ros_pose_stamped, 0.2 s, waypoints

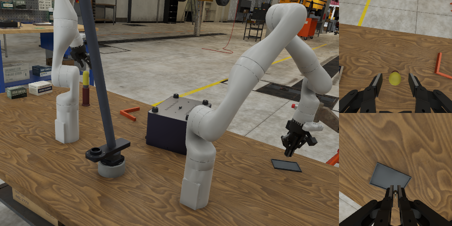R 522 -512 82, 4 11 -99, -81 58 4, 8. L 406 618 239, 49 8 -87, 16 -99 0, 57. Camera -730 -706 627, 79 51 -35, 57 -82 10
right_pose: {position: {x: 0.5219, y: -0.5117, z: 0.0822}, orientation: {x: -0.454, y: 0.889, z: 0.042, w: 0.042}}
right_gripper: {position: 0.0084}
left_pose: {position: {x: 0.4060, y: 0.6176, z: 0.2389}, orientation: {x: -0.963, y: -0.077, z: -0.257, w: 0.019}}
left_gripper: {position: 0.0566}

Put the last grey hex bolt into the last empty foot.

right_pose: {position: {x: 0.5146, y: -0.4977, z: 0.0881}, orientation: {x: -0.521, y: 0.850, z: 0.064, w: 0.047}}
right_gripper: {position: 0.0000}
